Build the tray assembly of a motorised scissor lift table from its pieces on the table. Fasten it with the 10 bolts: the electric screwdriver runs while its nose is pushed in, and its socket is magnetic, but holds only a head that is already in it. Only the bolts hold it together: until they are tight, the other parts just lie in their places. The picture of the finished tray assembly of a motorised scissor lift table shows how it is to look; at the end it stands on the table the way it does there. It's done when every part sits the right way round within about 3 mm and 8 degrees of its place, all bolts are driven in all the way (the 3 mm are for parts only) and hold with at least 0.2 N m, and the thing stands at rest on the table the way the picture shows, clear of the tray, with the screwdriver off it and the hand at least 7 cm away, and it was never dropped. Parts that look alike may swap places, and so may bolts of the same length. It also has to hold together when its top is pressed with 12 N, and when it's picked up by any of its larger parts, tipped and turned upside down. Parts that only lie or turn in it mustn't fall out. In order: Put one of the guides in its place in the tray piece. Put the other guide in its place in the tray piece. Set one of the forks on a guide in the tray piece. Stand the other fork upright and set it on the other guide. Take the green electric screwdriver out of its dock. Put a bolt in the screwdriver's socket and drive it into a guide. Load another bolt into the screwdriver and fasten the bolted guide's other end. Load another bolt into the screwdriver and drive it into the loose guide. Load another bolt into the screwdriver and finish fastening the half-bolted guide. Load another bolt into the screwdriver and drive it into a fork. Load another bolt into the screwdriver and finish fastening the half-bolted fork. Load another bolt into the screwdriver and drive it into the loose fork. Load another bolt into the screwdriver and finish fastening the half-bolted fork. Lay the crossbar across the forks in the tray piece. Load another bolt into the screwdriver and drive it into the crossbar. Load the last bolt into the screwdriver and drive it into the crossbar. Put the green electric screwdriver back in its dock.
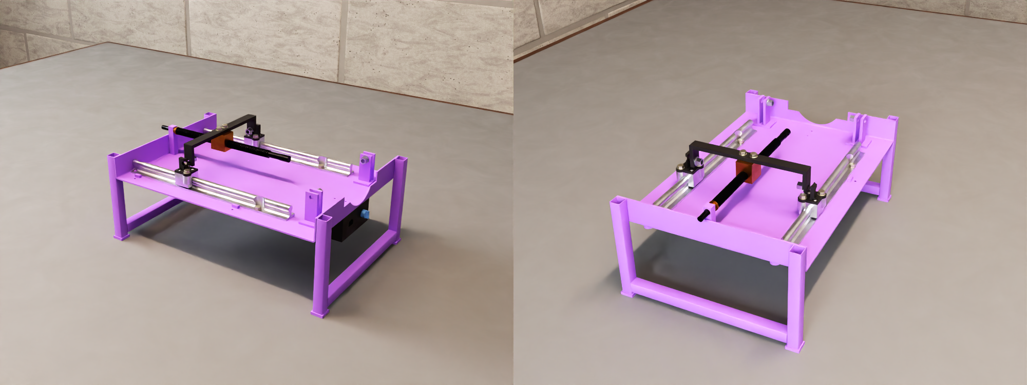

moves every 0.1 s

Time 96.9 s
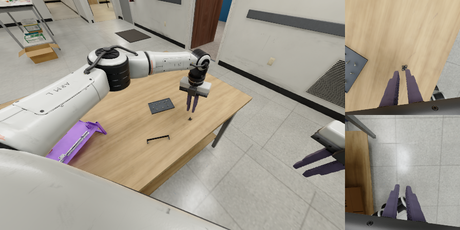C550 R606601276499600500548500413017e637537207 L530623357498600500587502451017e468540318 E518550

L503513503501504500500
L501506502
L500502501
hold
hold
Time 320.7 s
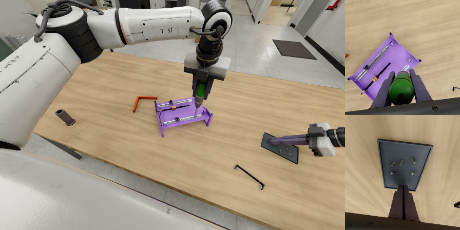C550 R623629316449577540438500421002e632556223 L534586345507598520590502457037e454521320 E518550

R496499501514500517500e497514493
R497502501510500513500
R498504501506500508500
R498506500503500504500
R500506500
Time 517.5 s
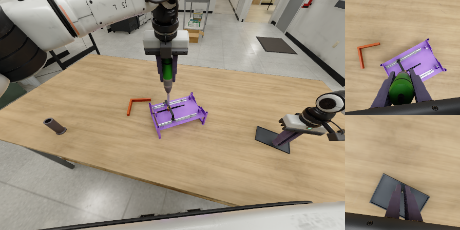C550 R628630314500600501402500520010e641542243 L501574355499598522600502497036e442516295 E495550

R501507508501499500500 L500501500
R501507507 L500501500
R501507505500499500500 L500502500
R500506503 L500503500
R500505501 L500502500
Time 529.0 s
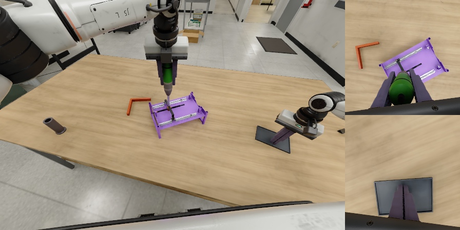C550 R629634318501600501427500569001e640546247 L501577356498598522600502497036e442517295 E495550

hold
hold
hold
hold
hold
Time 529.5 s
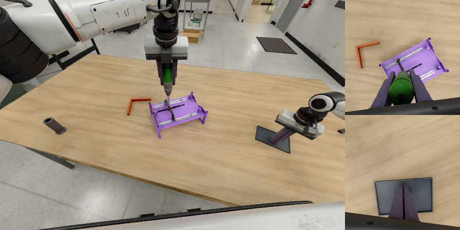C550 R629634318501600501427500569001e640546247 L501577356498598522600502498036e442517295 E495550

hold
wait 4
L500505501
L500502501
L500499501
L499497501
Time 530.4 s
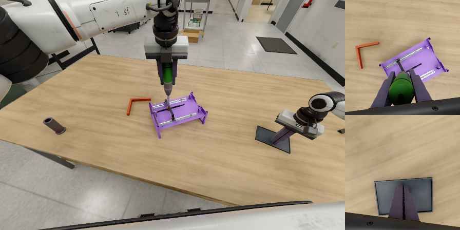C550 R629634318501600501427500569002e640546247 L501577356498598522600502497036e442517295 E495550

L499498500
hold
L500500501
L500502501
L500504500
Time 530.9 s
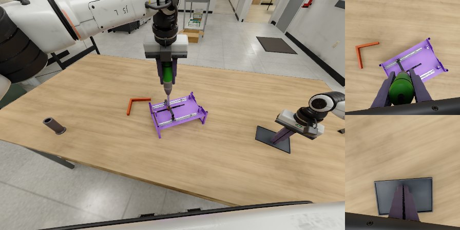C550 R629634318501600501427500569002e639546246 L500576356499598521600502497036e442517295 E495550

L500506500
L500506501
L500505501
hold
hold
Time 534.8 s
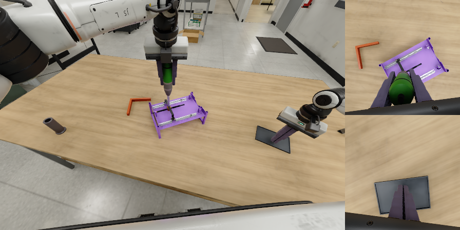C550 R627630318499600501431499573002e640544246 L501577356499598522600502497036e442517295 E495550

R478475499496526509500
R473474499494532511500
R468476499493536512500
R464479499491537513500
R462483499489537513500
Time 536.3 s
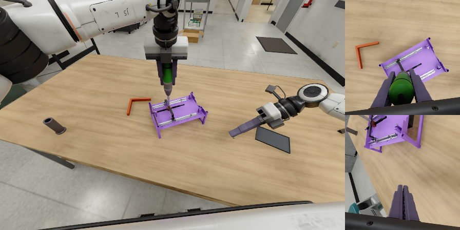C550 R567611314432573492570568525002e638550250 L500577356499598522600502497036e442517295 E495550

R457496497470526511500
R458497496469524511500e495509507
R460498497468522510500 L500503500500499500500
R461499499467521510500 L499501501500498500500
R461501499466520510500 L499496501500497500500
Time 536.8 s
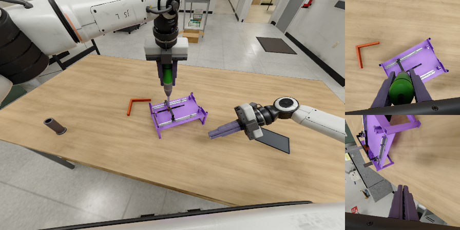C550 R541609312413549490546570445002e634558255 L500578356498598522600502498036e442517295 E495550

R461502500465518510500 L499487500500496500500
R461505498464515510500 L500481495500494501500
R462508497464513510500 L501475488500491500500
R465511497467511509500 L503480477501486500500
R466511498472509507500 L502489467500480500500
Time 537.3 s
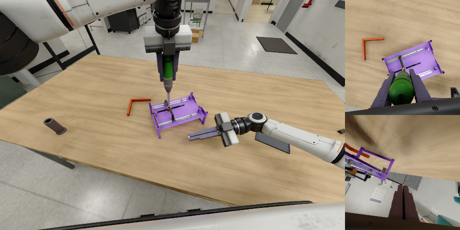C550 R520613311404525491515521403002e626571260 L501569350495598521599502514036e442512293 E495550

R469508499480506505500 L502497459500474500500
R474506499488504503500 L502503452499469500500
R482505498494502502500 L503506449499467500500
R489503499 L504508450499467500500
R494501500 L503511457499471500500
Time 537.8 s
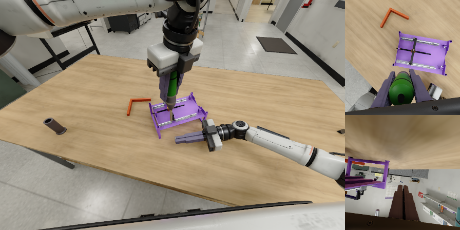C550 R507616311402516492508500400002e619579263 L502571325484597516575502566036e440508292 E495550

R498500500 L502515466499477500500
L502517477499484500500
L502517488499492500500
L501513495499497500500
L500508498
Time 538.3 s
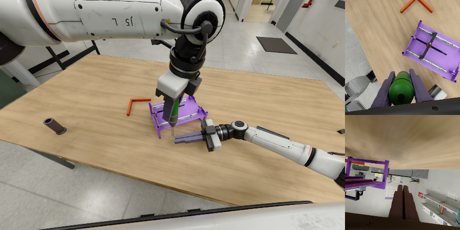C550 R507616311402517492508500400002e619579263 L502580314480598510556503583036e441510293 E495550

L500503499
L500500500
hold
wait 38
L501499500
L502499499
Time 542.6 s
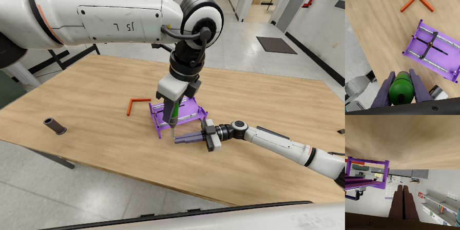C550 R507616311402517492508500400002e619579263 L503581314480598510556503583036e441510293 E495550

L504499498
L505500498
L504500498
R500499500 L502501499
L501502499
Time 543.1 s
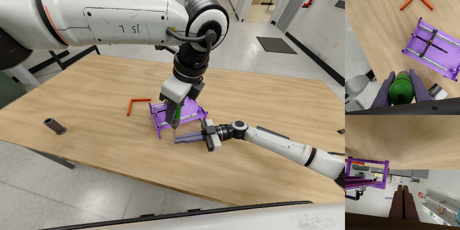C550 R507616311402517492508500400002e619579263 L504582313480598510556503583036e443511293 E495550

hold
R500499500500500500500 L500500500500503500500
L500500500500508500500
L501501501499514500500
L501501501499521500500
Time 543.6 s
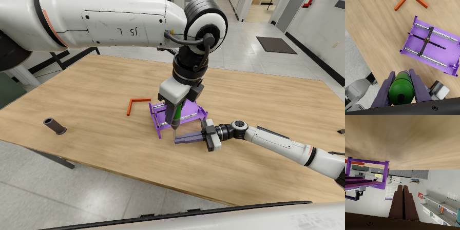C550 R507616311402517492508500400002e619579263 L505583314481598512563503578036e442511293 E495550

L502500501500526500500
L502500501500527500500
L503500501500526500500
L503500501500526500500
L502500500500526500500e491501499
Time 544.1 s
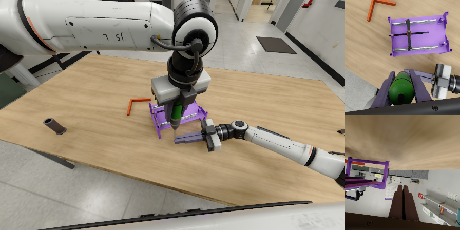C550 R507616311402517492508500400002e619579263 L506583314489598519592503539036e437513293 E495550

L502500500500526500500
L502500500500527500500
L503500499500527500500
L503500499500526500500
L503500499500526500500
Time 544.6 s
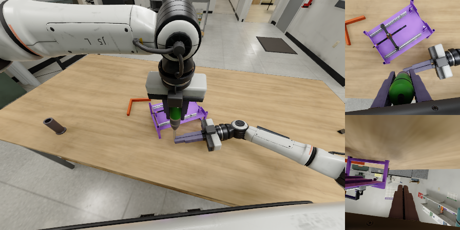C550 R507615311402517492508500400001e620579263 L508583314501597522599503483036e431515293 E495550

L502499500499523500500
L502499500499518500500
L501499499500511500500
hold
L500499500500501500500
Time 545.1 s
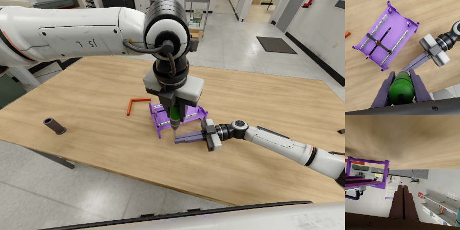C550 R507615311402517492508500400001e620579263 L508583314507598521590503456036e428517293 E495550

hold
hold
hold
hold
hold
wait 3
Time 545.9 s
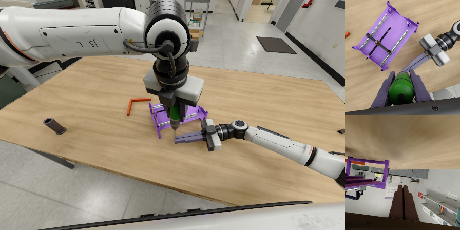C550 R507615311402517492508500400001e619579263 L508583314507598521590503456036e428517293 E495550

hold
hold
hold
hold
hold
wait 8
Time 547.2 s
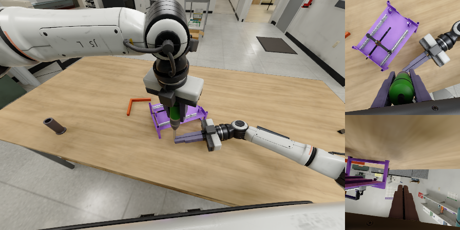C550 R507615311402517492508500400001e620579263 L508583314507598521590503456036e428517293 E495550

hold
hold
hold
hold
hold
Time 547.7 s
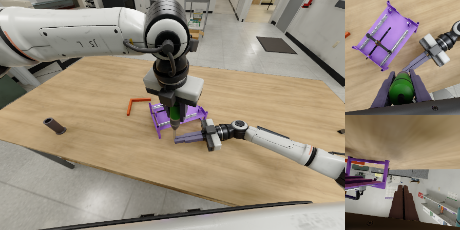C550 R507615311402517492508500400001e620579263 L508583314507598521590503456036e428517293 E495550

hold
hold
hold
hold
hold
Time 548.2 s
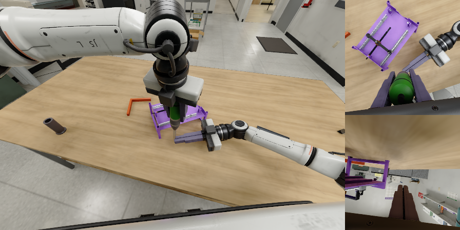C550 R507615311402517492508500400001e619579263 L508583314507598521590503456036e428517293 E495550

hold
R500500500500500500515
R500501500
hold
hold
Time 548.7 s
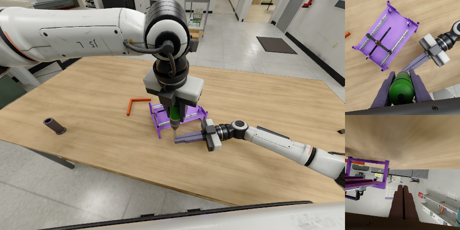C550 R507616311402517492508500400009e619579263 L508583314507598521590503456036e428517293 E495550

hold
hold
hold
R502499500 L500497499
R506497501 L500494499
R512496501500500498500 L499489502
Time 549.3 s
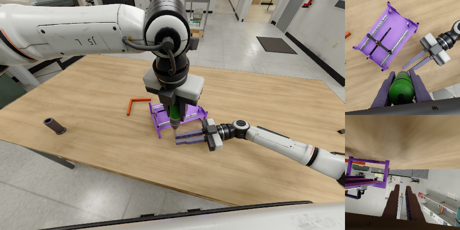C550 R509615311402517493508500400016e620578263 L508581314507598521590503456036e428517293 E495550

R518495501499501496500 L499483506500498500500
R525494502497501492500 L498479513500496500500
R530493503496501488500 L497478522500493500500
R534494502496502483500 L495480532500490500500
R536495501495502478500 L494482541501488500500
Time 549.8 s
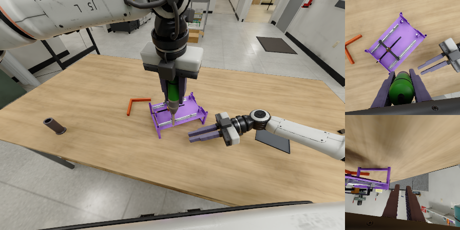C550 R524612312408539494503492400016e629565261 L506571326504598521595503468036e430513292 E495550

R537494501497502476500 L493485546501486500500
R538494501499501476500 L493487546501486500500
R539494500501499476500 L492491542501487500500
R539494500504497476500 L492496537501488500500
R539494500506494477500 L492503528501491500500
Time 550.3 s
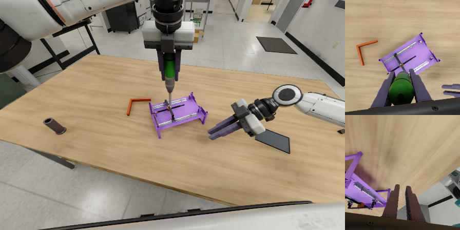C550 R543609312432573495500493400016e635549258 L503567347499598521600503490036e440512293 E495550

R539493501507492477500 L495509519501494500500
R538492501507489477500 L497512510501496500500
R538492501507486478500 L499512503
R537491500507483479500 L500508500
R536491500507481479500 L500503500
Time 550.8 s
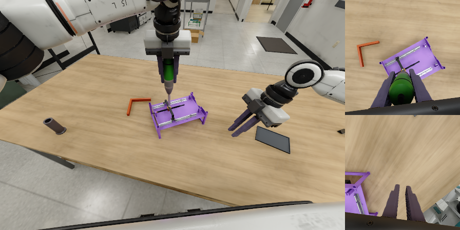C550 R567604313473596497525504403016e635544260 L502573353498598522600503497036e442515294 E495550

R533492500506480481500 L500500500
R529493500504481484500
R523495501503486487500
R515497500502491491500
R507498499501495495500
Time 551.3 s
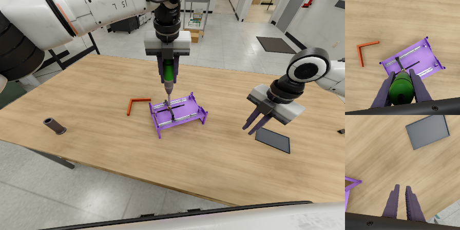C550 R579601313497600500549501413016e635543262 L502573353498598522600503497036e442515294 E495550

hold
hold
R500500500
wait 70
L499499500
L499500500
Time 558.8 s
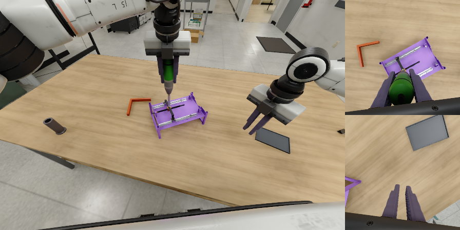C550 R580601313499600500550501414016e634543262 L501573353498598522600503497036e442515294 E495550

hold
L500500500
L500501501
L500502500
L500502500
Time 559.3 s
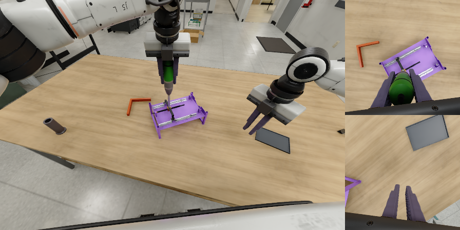C550 R580601313499600500550501414016e634543262 L501574353498598522600503497036e441516295 E495550

L500503500
L500504500
L501504500
hold
hold
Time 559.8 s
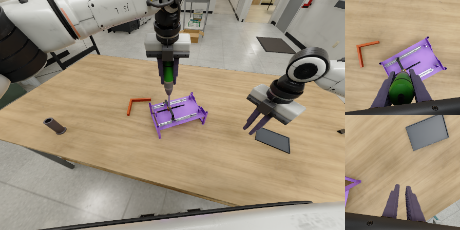C550 R580601313499600500550501414016e634543262 L501575354498598522600503497036e442516295 E495550

L500503500
hold
L499504499
hold
L500504498
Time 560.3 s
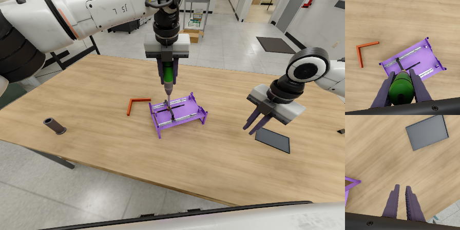C550 R580601313499600500550501414016e634543262 L501575354498597522600502497036e441517295 E495550

hold
L501504498
hold
L501504499
hold
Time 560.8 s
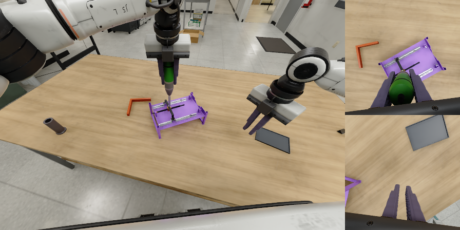C550 R580601313499600500550501414016e634543262 L502575354499597522600502497036e441517295 E495550

L499505500
hold
hold
L499504499
hold
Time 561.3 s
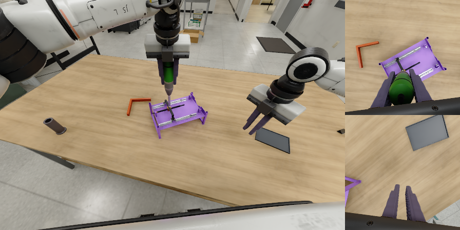C550 R580601313499600500550501414016e634543262 L501575354498597522600502497036e441517295 E495550

hold
hold
hold
hold
hold
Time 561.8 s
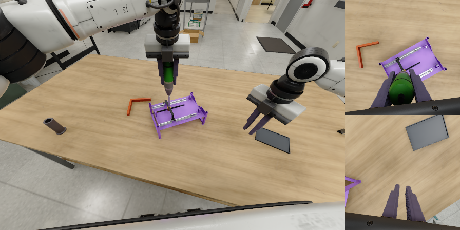C550 R580601313499600500550501414016e634543262 L501575354498597522600502497036e441517295 E495550

hold
hold
hold
hold
hold
